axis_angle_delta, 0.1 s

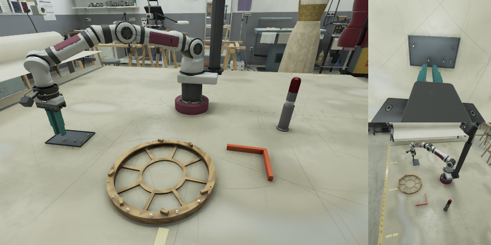R 391 -423 51, 1 -6 -100, 2 100 -6, 14. Camera 882 136 418, -85 -17 -49, -19 98 -1

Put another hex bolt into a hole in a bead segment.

position: -0.1 -0.4 -0.3; rotation: -0.63 0.68 -0.37 1.2
